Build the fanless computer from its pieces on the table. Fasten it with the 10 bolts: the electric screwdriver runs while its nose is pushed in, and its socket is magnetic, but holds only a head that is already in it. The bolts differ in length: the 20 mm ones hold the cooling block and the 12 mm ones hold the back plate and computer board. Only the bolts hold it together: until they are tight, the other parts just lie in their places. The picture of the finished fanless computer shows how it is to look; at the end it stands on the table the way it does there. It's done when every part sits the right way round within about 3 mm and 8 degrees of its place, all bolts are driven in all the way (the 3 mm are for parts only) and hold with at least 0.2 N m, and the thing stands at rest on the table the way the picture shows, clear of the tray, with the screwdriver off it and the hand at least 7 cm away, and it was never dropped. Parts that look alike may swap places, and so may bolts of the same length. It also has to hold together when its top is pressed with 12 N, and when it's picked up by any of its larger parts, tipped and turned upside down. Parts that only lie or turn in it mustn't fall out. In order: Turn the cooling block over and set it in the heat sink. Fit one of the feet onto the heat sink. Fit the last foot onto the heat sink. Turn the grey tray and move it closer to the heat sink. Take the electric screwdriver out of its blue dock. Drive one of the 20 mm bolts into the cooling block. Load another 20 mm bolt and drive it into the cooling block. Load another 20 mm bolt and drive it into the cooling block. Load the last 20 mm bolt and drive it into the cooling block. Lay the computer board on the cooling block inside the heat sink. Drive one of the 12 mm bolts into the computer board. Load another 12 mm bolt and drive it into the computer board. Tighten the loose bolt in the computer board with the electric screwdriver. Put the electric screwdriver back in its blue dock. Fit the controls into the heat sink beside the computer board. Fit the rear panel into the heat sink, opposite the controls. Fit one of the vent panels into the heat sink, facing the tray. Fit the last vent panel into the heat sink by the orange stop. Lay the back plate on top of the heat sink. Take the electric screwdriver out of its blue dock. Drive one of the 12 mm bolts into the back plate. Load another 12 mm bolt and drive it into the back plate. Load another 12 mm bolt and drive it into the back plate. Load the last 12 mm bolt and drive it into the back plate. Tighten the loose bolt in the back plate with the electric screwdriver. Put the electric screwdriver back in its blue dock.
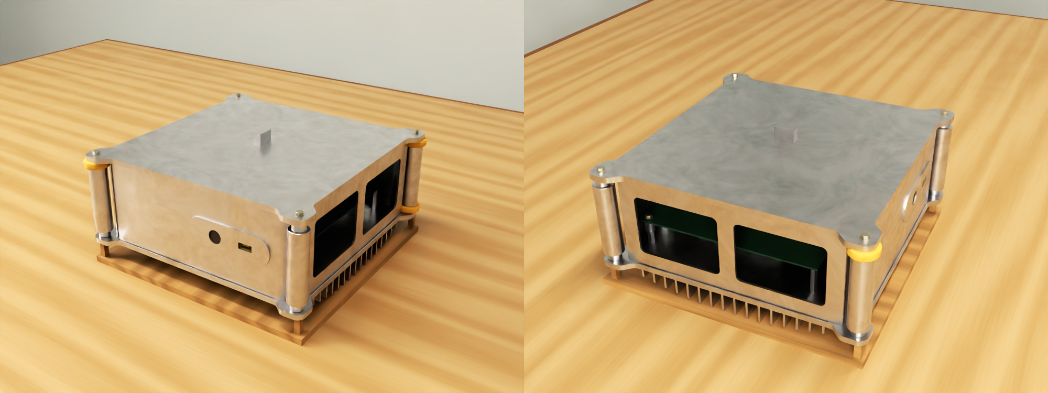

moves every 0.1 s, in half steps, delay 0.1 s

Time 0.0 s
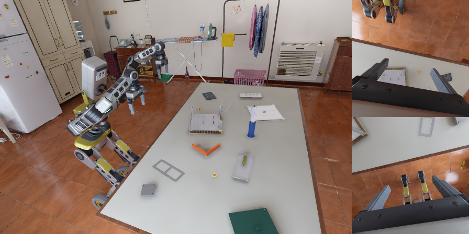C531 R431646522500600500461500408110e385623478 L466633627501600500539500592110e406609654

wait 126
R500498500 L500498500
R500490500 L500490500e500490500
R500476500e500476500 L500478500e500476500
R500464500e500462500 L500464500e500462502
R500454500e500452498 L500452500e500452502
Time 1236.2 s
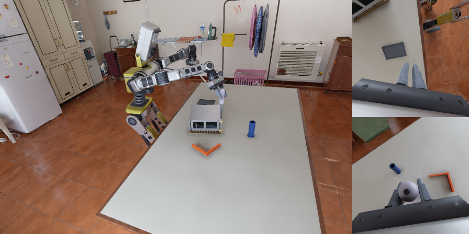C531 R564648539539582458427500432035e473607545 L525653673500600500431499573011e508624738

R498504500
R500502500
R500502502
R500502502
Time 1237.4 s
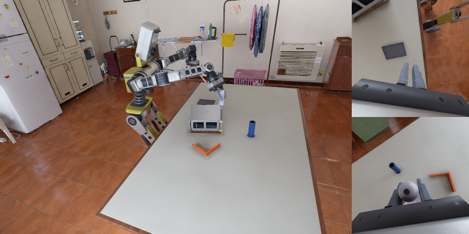C531 R564650539540582458427500432035e473608544 L525653673500600500431500573011e508624738

hold
R500508500
R500510500
hold
R498508500
hold
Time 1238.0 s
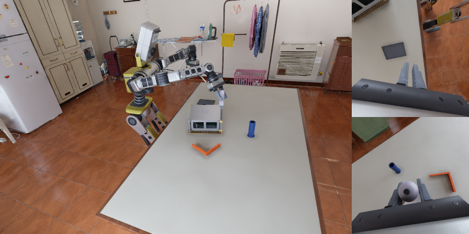C531 R564650539540581458427500432035e473608544 L525653673500600500431500573011e508624738

hold
R498508502500500502500
R498506502
hold
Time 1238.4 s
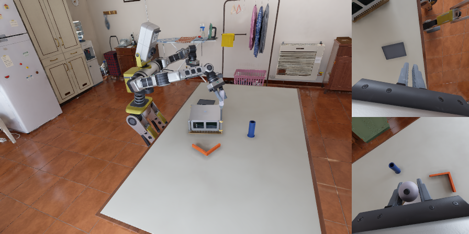C531 R564651539540581457427500432035e473608544 L525654673500600500431500573011e508624738

R500508500
hold
R500508500
hold
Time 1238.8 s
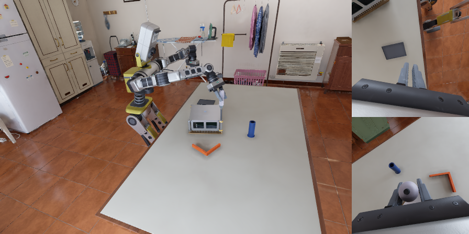C531 R564651539540581457427500432035e473608544 L525653673500600500431500573011e508624738

R500510500
hold
hold
hold
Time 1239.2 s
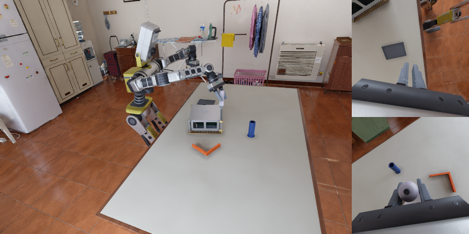C531 R564651539540581457427500432035e473609544 L525653673500600500431500573011e508624738

hold
R500510500
hold
hold
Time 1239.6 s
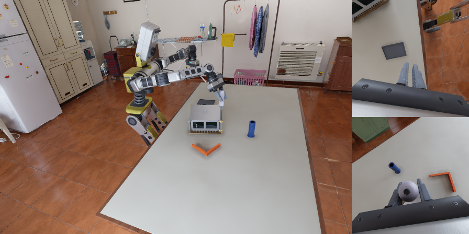C531 R564651539540581457427500432035e473609544 L525653673500600500431500573011e508624738

hold
hold
hold
R498510500
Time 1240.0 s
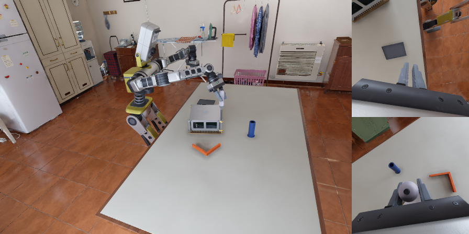C531 R564651539540581457427500432035e473609544 L525653673500600500431500573011e508624738

hold
R500510500
hold
hold
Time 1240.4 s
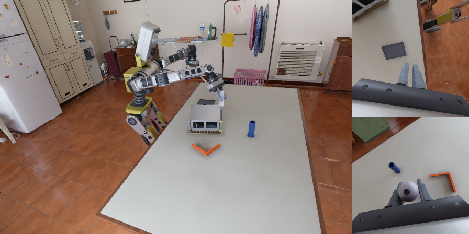C531 R564651540540581457428500431035e473609543 L525653673500600500431500573011e508624738

hold
hold
R500510498
hold
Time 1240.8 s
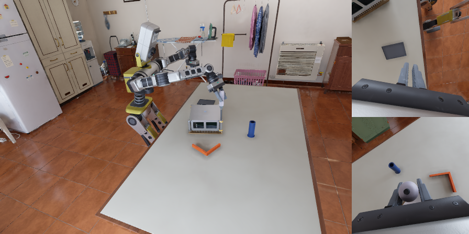C531 R564651539540581457427500431035e473609544 L525653673500600500431500573011e508624738

hold
R500510500
hold
hold
hold
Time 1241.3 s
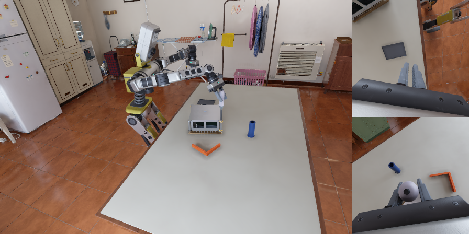C531 R564652539540581457427500432035e473609544 L525653673500600500431500573011e508624738

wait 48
R500506500
R500496500
R500482500
R500462500
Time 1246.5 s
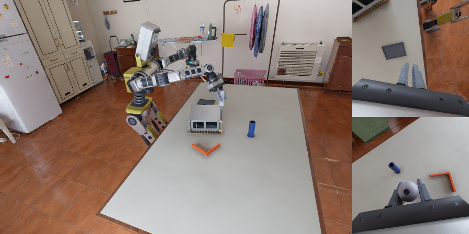C531 R564651539540581457427500432035e473609544 L525653673500600500431500573011e508624738

R490436505
R473430511e480460498
R459434514
R453446514
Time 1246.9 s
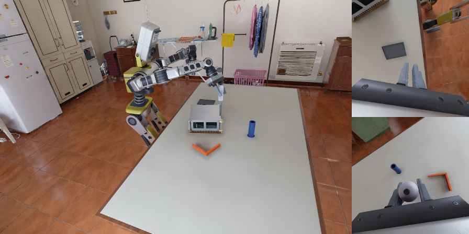C531 R562641540539582458427500431035e471603544 L525653673500600500431499573011e508624738

R457460514
R469474509
R480484504
hold
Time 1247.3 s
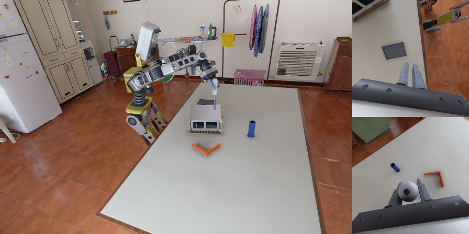C531 R553631543539582458427500432035e465598541 L525653673500600500431499573011e508624738

R498498500
hold
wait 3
B500500501
R505498508500498500500 L498500504 B505500510
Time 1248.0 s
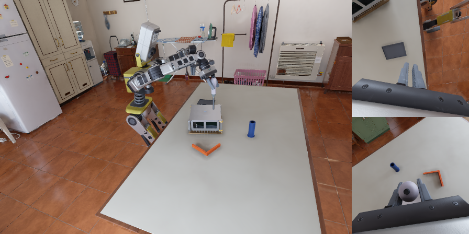C531 R552631543539582458427500432035e464597540 L525653673500600500431499573011e508624738

R516498525500494500500 L496500518500496500500 B514500526
R535500547500490500500 L491502535500490500500 B522501541
R537500555500490500500 L490502539500488500500 B524501544
R519498534 L490500525 B519501534
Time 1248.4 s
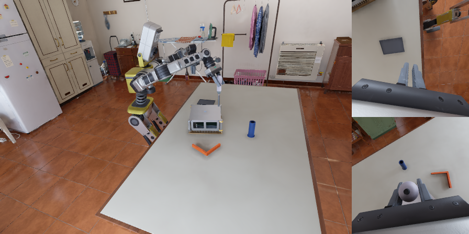C531 R567631556544582462435500424035e479598546 L526653682500600500424500565011e503624745

R493496491500502498500 L499498494500502500500 B509500517
R476498456500506500500 L509498471500508500500 B501500509
R476496458500506500500 L510498473 B497500516
R496496496500502500500 L500500500500500500500 B497500530
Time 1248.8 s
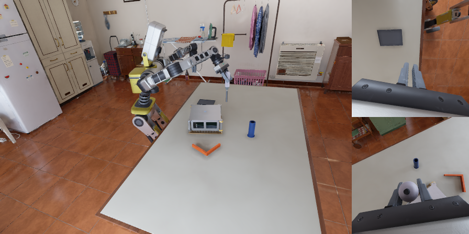C531 R578631566546582465441500419035e491598549 L528653689500600500420500560011e501625750

R516496539500494500500 L490502525500494500500 B497500544
R523498556500490500500 L483502536500492500500 B497500554
R519498554500490500500 L479500534500490500500 B497500563
R513498549500492498500 L479498528500490500500 B497499569
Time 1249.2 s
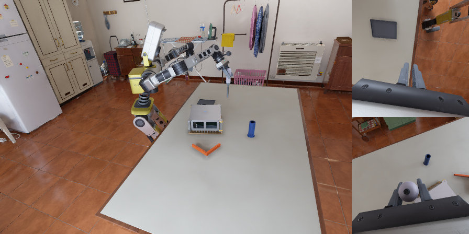C531 R586631589551582473453500412035e502598560 L519654703500600500412499547011e483625759

R508498543500492498500 L482500522500492500500 B496499574
R505498532500494500500 L485500515 B495500577
R502498522500496500500 L489500509500498500500 B496500577
R499498512 L494500505 B496500574
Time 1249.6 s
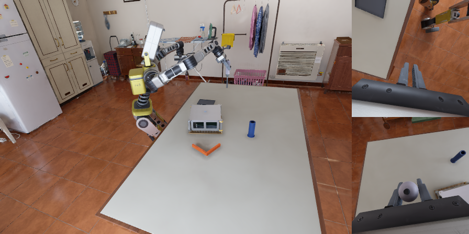C531 R593631633556582488479500402035e517598585 L497654725500600500402500521011e448626770

R500498496 L502500498 B496500569
R500498482500502500500 L507498493500502500500 B496500562
R503496470500504500500 L515500489500504500500 B497499554
R506498459500506500500 L523500486500506500500 B498499544
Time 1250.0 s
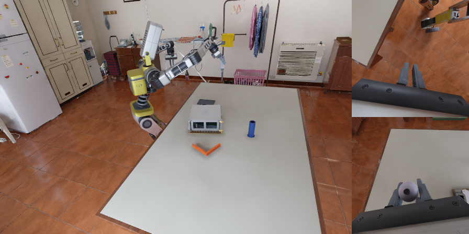C531 R589631668558582500500500400035e525598605 L476653737500600500400500500011e419626772

R509498451500510500500 L529500483500508502500 B498500532
R509500445500510500500 L533500483500510500500 B499501519
R510498439500510500500 L537500483500512500500
R512498439500510500500 L537500483500510500500
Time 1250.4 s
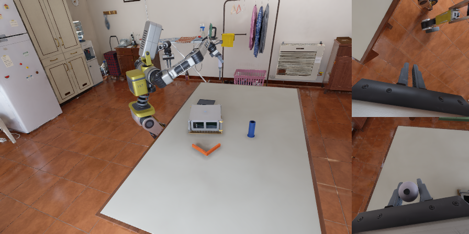C531 R587631675558581502504499400035e529598607 L471654739499600500400499496011e412625770

R509500451500508500500 L529500483500508500500
R501498472500506500500 L515500491
R499496490 L506500497500502500500
R500498498
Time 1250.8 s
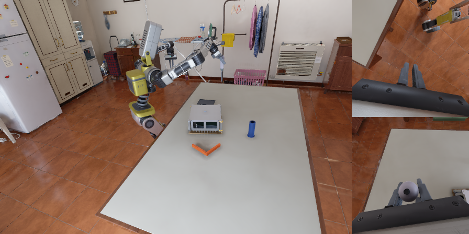C531 R589631664558581499498500400035e529598599 L478653736499600500400499502011e420625769

hold
hold
hold
hold
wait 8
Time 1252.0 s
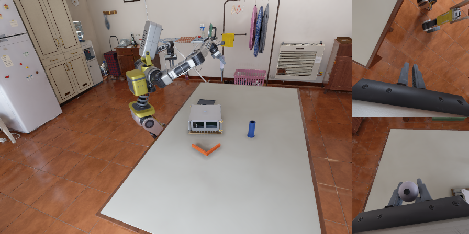C531 R589631664558581498498499400035e529598599 L478654736499600500400499502011e420625769

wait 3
R501498490
R503500472500504500500
R509502449500506500500
R513504426500508502500
R518506410500510502500
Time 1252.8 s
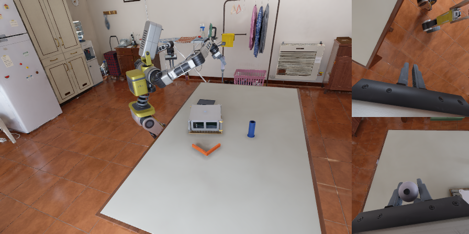C531 R590631658558581497496499400035e530599595 L478654736499600500400499502011e420625769

R519508402500512502500
R519508400500512502500
R519506398500510500500
R519504398500510500500
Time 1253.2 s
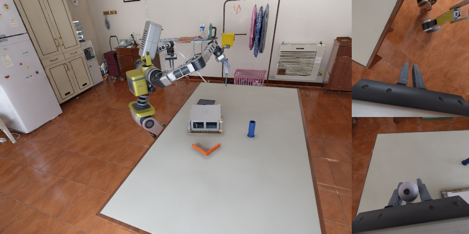C531 R594633638556582493488500401035e529602580 L478654736499600500400499502011e420625769

R519504400500512500500
R517504402500512502500
R517506402500512500500
R519508400500512500500e479514452
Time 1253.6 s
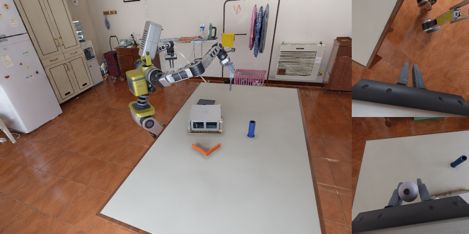C531 R599634616555582488480500402035e525606567 L478654736499600500400499502011e420625769

R517508400500512500500
R517506400498510500500
R517506400498510500500
R519506400500512500500
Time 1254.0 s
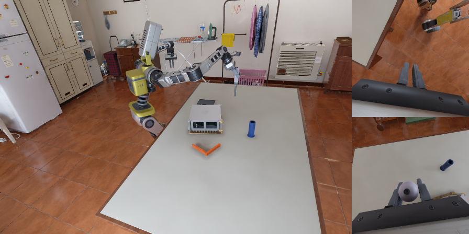C531 R603636594554582484472500404035e521610557 L478654736499600500400499502011e420625769

R521506402500512500500
R521506402500512500500
R517508402500512498500
R513506400500510498500
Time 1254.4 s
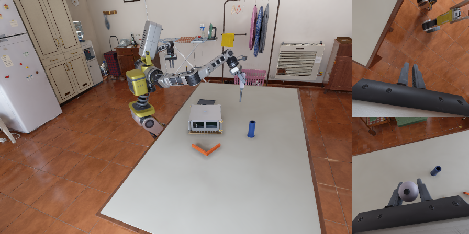C531 R607638573552583479463500407035e518614551 L478654736499600500400499502011e420625769

R515504400500510500500
R515502400498512500500
R515502402498512498500
R515502404500512498500
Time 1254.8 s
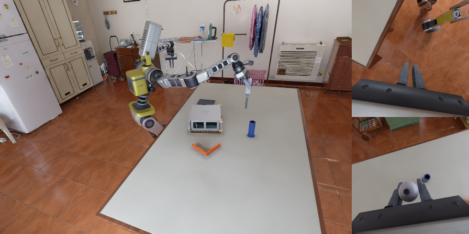C531 R611640551551582475456499410035e516616548 L478653736499600500400499502011e420625769

R514504408500510498500
R511502427498508498500
R509500451498506498500
R506498475
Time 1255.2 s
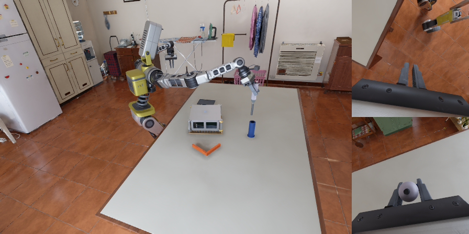C531 R614641531549582471449500414035e517617549 L478653736499600500400499502011e420625769

R503498492
hold
hold
hold
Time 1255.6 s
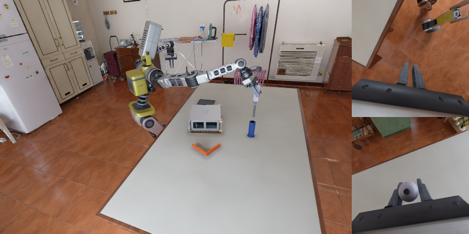C531 R615641528550581470448499414035e518616550 L478653736499600500400499502011e420625769

R498498500
hold
hold
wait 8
R498514502
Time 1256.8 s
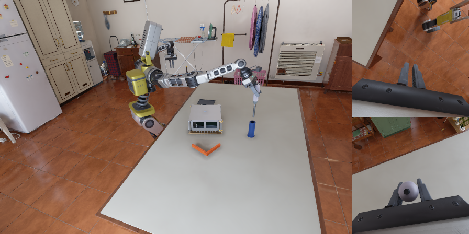C531 R614641528549581470448499414035e518616550 L478654736499600500400499502011e420625769

R498536502e491508487
R498552500
R500556502
R500560500
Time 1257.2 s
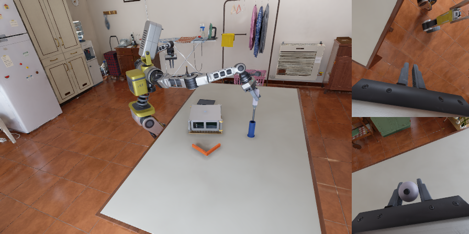C531 R614650528550581469448499414035e516618548 L478653736499600500400499502011e420624769

R500560500
R498556500
R498548502
R498542502
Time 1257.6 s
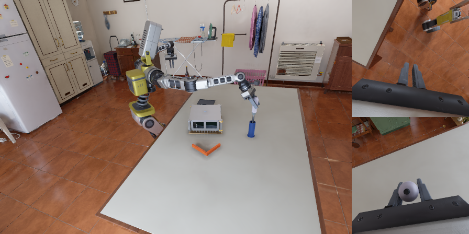C531 R614663528550581470448500414035e515623546 L478653736499600500400499502011e420625769

R498538500
R498534500
R498532500
R500526500
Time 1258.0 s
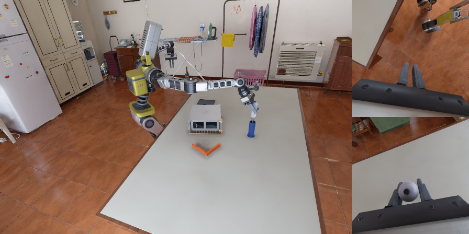C531 R614671528550581470448499414035e515625545 L478654736499600500400499502011e420625769

R500522500
R500518500
R500514500
R500510500
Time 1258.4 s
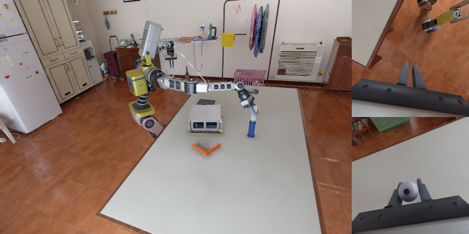C531 R614676528550581470448500414035e515626545 L478654736499600500400499502011e420625769

R498508500
R500506500
R500502500
hold
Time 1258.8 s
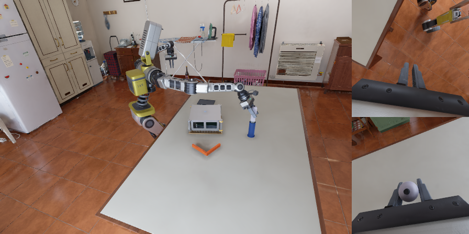C531 R614678528549582470448499414035e515627545 L478653736499600500400499502011e420625769

hold
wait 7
R502500500500500500521
hold
hold
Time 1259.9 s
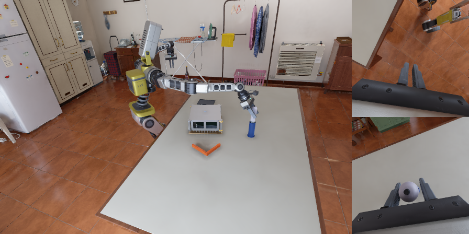C531 R614678528549582470448499414055e515627546 L478654736499600500400499502011e420625769

hold
hold
R498500500
R498498500
R500492500
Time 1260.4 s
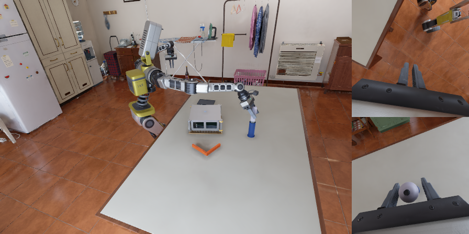C531 R614678528549582470448499414056e515627545 L478654736499600500400499502011e420625769

R500484500
R500472498
R500460498
R502444498
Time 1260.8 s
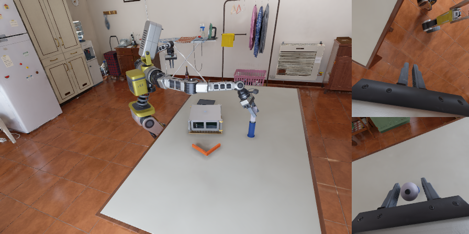C531 R614674528549582470448499414056e515626545 L478654736499600500400499502011e420625769

R502432502
R500428502
R500432500
R502446500
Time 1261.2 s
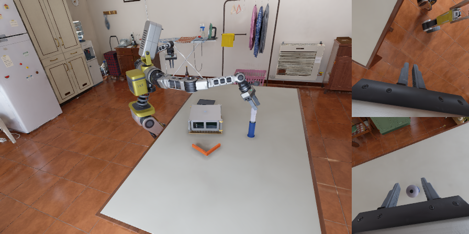C531 R614661528549582470449499414056e515623546 L478654736499600500400499502011e420625769

R502460502
R500480500
R500494500
R500500500
